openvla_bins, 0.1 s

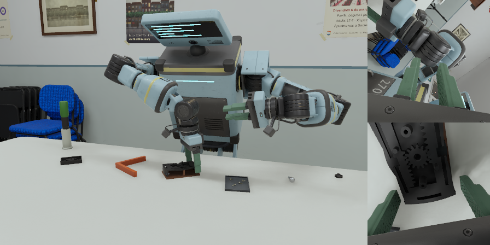R 35 154 1079, 12 96 24, -30 -20 93, 84. L 144 -32 961, -91 7 41, -32 -75 -58, 24. Base. Camera 397, 0 -98 -20

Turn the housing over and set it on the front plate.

128 124 127 128 128 128 194 128 128 128 128 128 128 56 128 128 128
